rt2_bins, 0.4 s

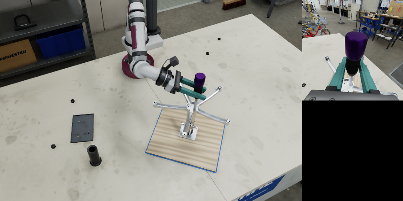R 505 41 274, 53 77 -37, 82 -57 0, 31. Camera 1041 -421 1014, -59 28 -75, 43 90 0

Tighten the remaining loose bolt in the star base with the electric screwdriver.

0 129 128 127 128 128 128 254
